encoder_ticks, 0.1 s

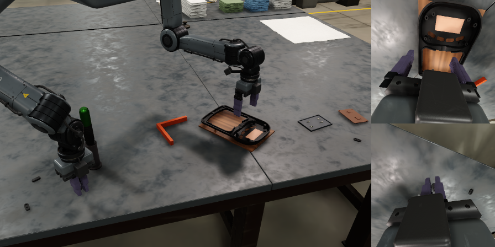R joints 24 66 -60 99 -59 -27 109, 330 -394 60, 1 0 -100, 0 -100 0, 12. L joints 0 -2 8 98 -13 -97 5, 428 271 89, 0 0 -100, 0 -100 0, 94. Torso joints 542. Base. Camera 1030 -677 758, -58 59 -56, 71 70 0
2323,2795,1361,3180,1379,1740,3291,12,2044,2029,2136,3157,1900,944,2107,94,542,0,0,2048

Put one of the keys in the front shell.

2342,2785,1364,3213,1356,1738,3251,10,2044,2029,2136,3161,1899,940,2107,94,541,0,0,2048
